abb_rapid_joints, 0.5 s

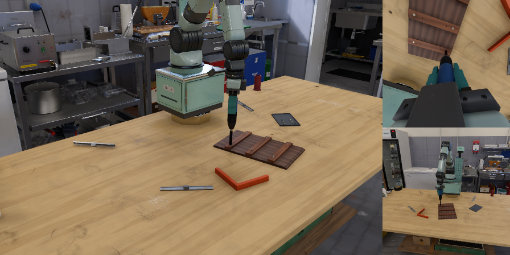R joints 6 29 -6 129 7 23 -58, 356 -103 172, -1 -1 -100, 64 -76 0, 36. Camera 1220 -1065 647, -69 60 -40, 66 75 0
MoveAbsJ [6.0,29.2,-6.3,128.9,6.9,23.0,-57.9], vmax, fine, tool0;
g_MoveTo 35.8;

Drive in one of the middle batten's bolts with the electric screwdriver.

MoveAbsJ [12.7,33.5,5.3,119.6,-10.0,35.3,-39.6], vmax, fine, tool0;
g_MoveTo 26.1;
